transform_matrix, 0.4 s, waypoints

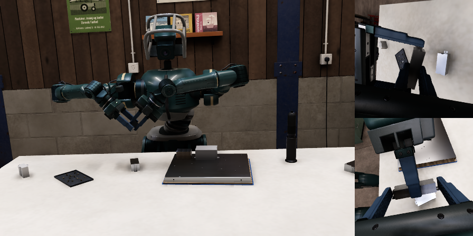R 428 -114 944, -1 71 -71, 100 1 0, 93. L 431 -108 940, -1 -70 -71, 0 71 -70, 20. Base. Camera 1863 202 1279, -97 -9 -21, -8 100 -5
right matrix: -0.002 1.000 -0.006 0.428 0.706 0.006 0.708 -0.114 0.708 -0.003 -0.706 0.944; gripper: 0.093
left matrix: -1.000 0.001 -0.012 0.431 0.009 0.712 -0.702 -0.108 0.008 -0.702 -0.712 0.940; gripper: 0.020
base: 0.000 0.000 0.000

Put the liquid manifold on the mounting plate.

right matrix: 0.090 0.996 0.004 0.431 0.741 -0.069 0.668 -0.140 0.665 -0.057 -0.744 0.961; gripper: 0.090
left matrix: -1.000 0.000 -0.011 0.430 0.008 0.710 -0.704 -0.107 0.008 -0.704 -0.710 0.941; gripper: 0.009
